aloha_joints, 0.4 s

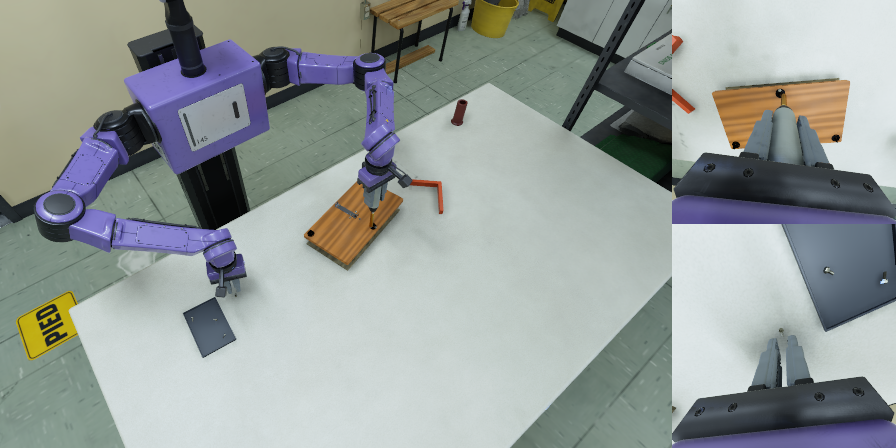R joints 98 50 62 110 -69 -81 -75, 461 -202 30, 0 0 -100, -40 -92 0, 13. L joints 96 46 90 88 -48 -115 -101, 560 230 190, 1 0 -100, -2 -100 0, 32. Torso joints 695. Base. Camera 1097 -345 1088, -47 38 -79, 63 78 0
[1.669, 0.797, 1.573, 1.539, -0.844, -2.010, -1.755, 0.34, 1.708, 0.875, 1.088, 1.915, -1.213, -1.406, -1.305, 0.13, 0.695, 0.000, 0.000, 0.000]

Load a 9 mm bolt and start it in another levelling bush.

[1.682, 0.797, 1.573, 1.538, -0.830, -2.023, -1.748, 0.00, 1.704, 0.878, 1.095, 1.915, -1.211, -1.412, -1.322, 0.13, 0.689, 0.000, 0.000, 0.000]
